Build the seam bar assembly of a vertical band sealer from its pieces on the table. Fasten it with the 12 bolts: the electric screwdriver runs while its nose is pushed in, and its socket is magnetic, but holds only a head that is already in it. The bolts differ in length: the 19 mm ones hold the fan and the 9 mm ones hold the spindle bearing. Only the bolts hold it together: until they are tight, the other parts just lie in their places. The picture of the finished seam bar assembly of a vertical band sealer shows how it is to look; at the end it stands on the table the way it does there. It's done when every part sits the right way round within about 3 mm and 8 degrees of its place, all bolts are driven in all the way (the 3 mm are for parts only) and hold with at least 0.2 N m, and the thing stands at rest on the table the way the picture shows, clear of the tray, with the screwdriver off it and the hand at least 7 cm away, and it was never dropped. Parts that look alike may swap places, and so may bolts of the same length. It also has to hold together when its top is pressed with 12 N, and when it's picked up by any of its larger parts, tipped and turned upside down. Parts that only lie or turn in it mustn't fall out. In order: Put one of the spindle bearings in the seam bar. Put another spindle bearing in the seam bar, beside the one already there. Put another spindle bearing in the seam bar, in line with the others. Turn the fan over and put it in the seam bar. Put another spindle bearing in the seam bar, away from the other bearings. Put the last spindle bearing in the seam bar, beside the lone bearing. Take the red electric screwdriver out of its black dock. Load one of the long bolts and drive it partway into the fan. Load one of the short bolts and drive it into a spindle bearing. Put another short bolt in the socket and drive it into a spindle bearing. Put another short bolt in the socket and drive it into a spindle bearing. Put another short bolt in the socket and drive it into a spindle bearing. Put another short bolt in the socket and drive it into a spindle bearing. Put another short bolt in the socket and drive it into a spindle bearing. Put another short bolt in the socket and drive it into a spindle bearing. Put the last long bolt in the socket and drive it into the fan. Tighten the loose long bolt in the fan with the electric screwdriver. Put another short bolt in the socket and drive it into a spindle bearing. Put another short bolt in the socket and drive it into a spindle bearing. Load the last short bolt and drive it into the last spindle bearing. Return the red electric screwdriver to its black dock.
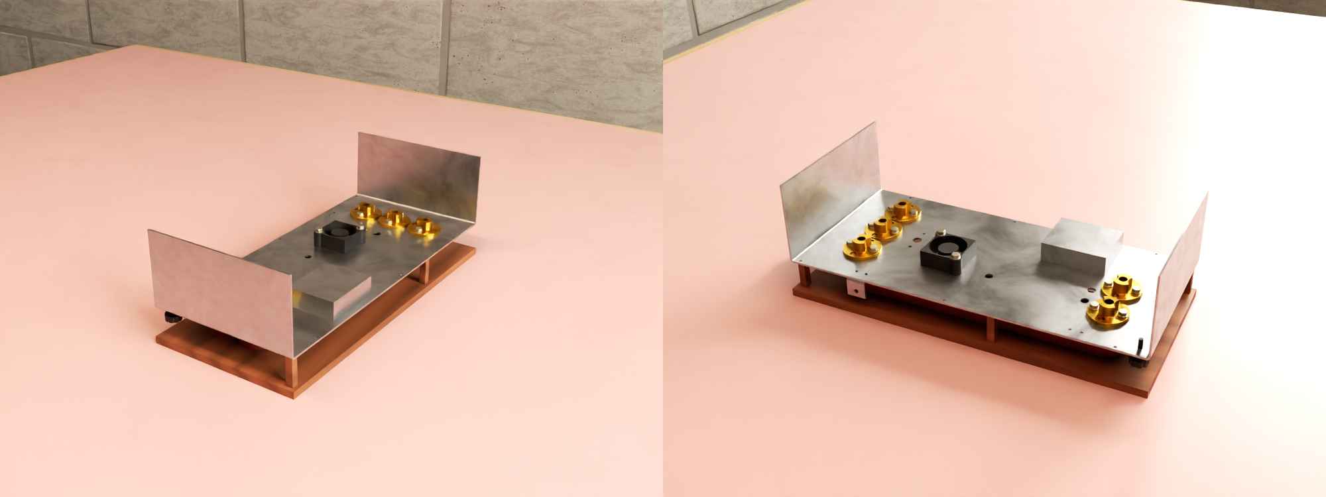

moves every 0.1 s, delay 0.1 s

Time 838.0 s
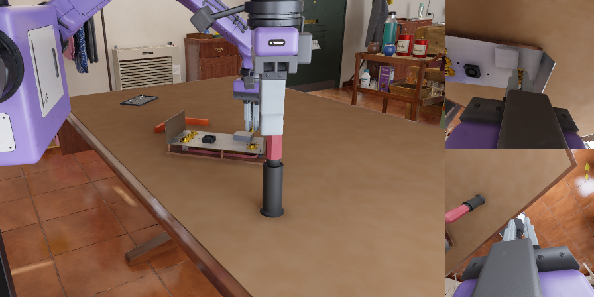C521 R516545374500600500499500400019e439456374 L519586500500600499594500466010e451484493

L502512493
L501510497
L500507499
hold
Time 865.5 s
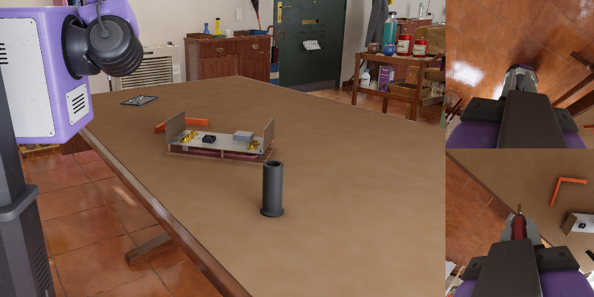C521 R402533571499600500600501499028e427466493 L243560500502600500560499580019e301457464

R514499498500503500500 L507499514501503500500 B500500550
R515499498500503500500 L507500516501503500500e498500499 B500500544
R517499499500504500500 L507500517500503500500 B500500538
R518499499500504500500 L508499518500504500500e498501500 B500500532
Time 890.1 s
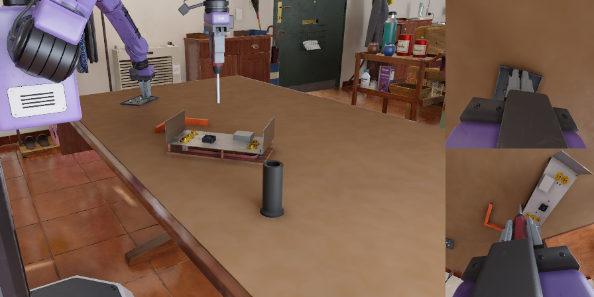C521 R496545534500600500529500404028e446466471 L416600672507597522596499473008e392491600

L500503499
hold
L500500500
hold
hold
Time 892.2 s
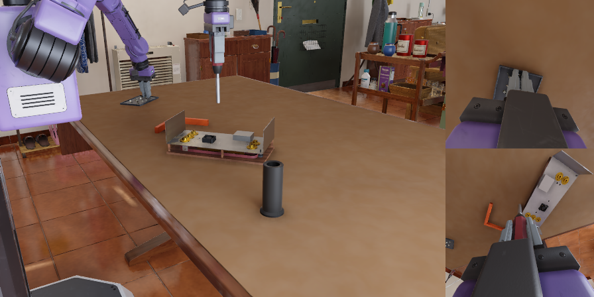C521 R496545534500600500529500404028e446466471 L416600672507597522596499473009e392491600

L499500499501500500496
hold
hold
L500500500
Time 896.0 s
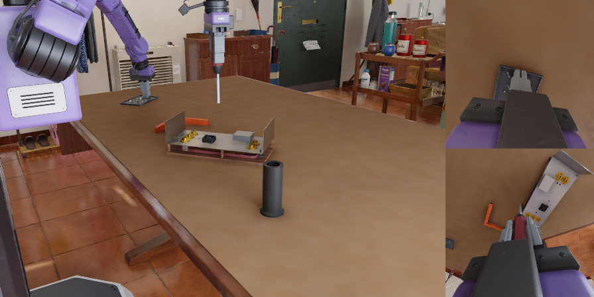C521 R496545534500600500529500404028e446466471 L416599672507597522596499473002e391490600

R500500499500500501500 L506486493498499500500
L514487485495498501500
L523488477491497502500
L534491468487495503500
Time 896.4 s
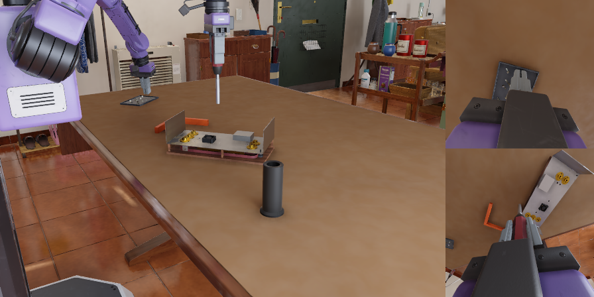C521 R496545534499600500529500404028e446466471 L418595669506598519597499474002e393487597

L542495461484494504500
L547497456482493504500
L549497452481493504500
L548497450481493503500
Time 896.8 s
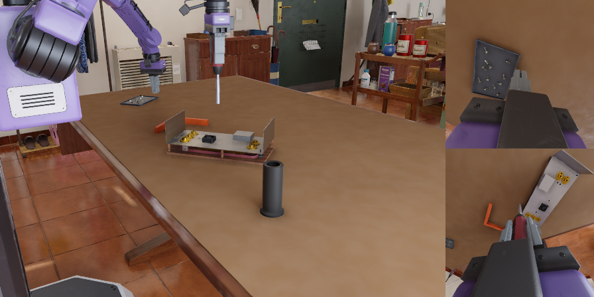C521 R496545534499600500529500404028e446466471 L432593657502600503598499481002e400490594

L547496448481493503500
L544496445480493502500
L543495443480492502500
L542495442480492502500
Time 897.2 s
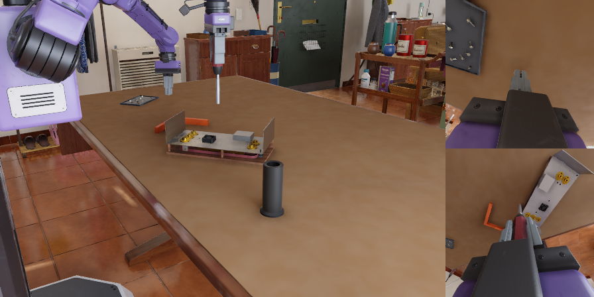C521 R496545534499600500529500404028e446466471 L447592640499598481599499489002e405495592

L542494442480492501500
L540494442480493501500
L538495442480493500500
L536495441480492500500
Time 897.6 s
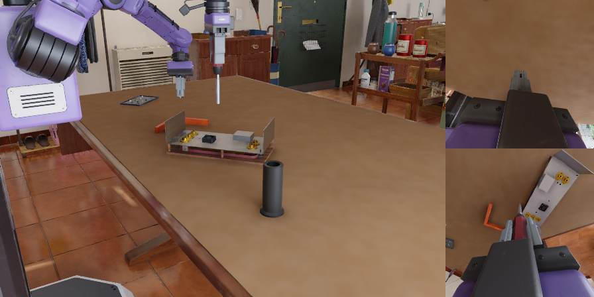C521 R496545534499600500529500404028e446466471 L460590621499592460600500498002e408500592

L534495440480492499500
L533494438480492498500
L532494437480492498500e508506494
L530493436480492498500
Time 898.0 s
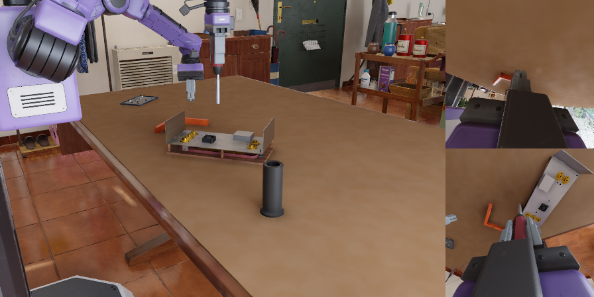C521 R496545534499600500529500404028e446466471 L472588601504581442600500506002e411503590

L530493436480492498500
L528492436480492497500
L526491436480492497500
L523491435480492496500
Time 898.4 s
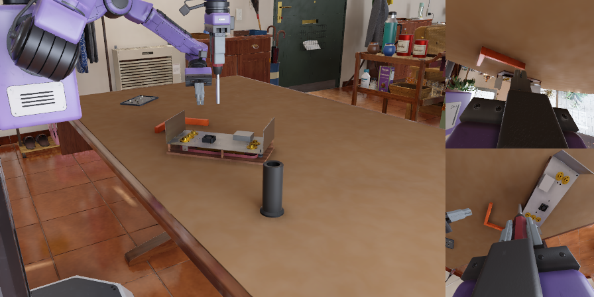C521 R496545534499600500529500404028e446466471 L481586581511566426599500515002e413504589

L522491434481492496500
L521492434481492495500
L519493436482492496500e506505493
L517494442484493496500
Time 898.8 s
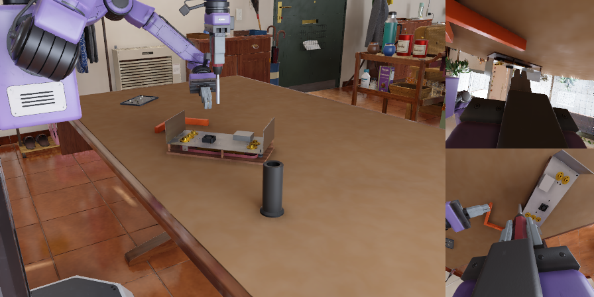C521 R496545534499600500529500404028e446466471 L488583559520548415597500523002e415505587

L514495450487494497500
L511496462491496497500
L507497473
R499499500 L505498482
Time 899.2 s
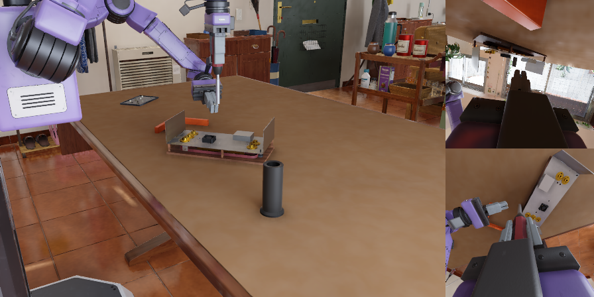C521 R496545534499600500529500404028e446466471 L493582544526535410596500528002e416507585

L503499489
L501499493
hold
hold
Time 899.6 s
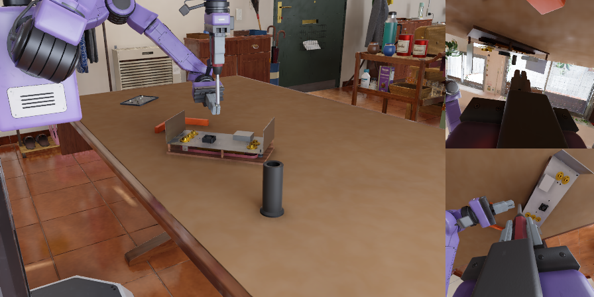C521 R496545534499600500529500404028e446466471 L494581540527534410596500529002e417507584

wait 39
R500499501
R499499504
R498500507
R497500511
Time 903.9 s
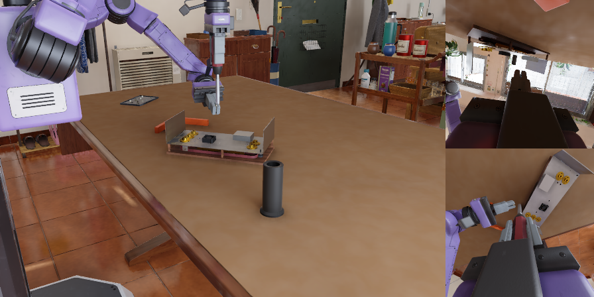C521 R496545535499600500529500404028e446467472 L494581540527534410596500529002e417507584

R496501512e505505505
R497501511
R498502508e508504500
R499503504
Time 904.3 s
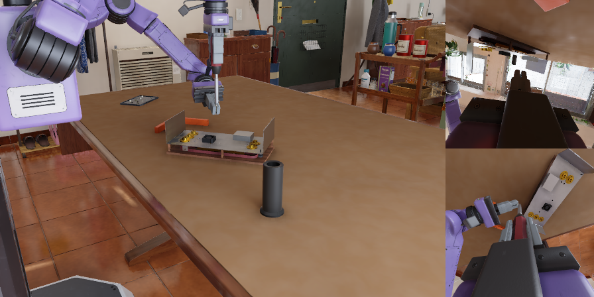C521 R495546539499600500529500404028e448468474 L494581540527534410596500529002e417507584

R499504502
R499503501
R499503500
hold
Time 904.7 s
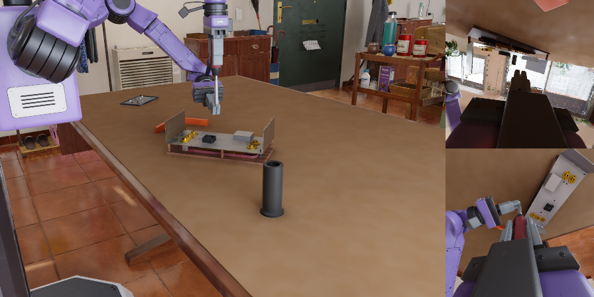C521 R495547539499600500529500404028e449469474 L494581540527534410596500529002e417507584

hold
L500499500
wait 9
R500499500
hold
R500498499500497500500
R500498499500492500500
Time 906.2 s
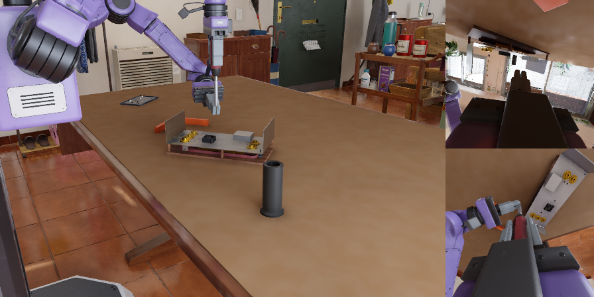C521 R495548539499600500529500404028e449469473 L494581540527535410596500529002e417507584

R500499499500486500500
R500500500500481500500
R500500500500478500500
R500500500500477500500
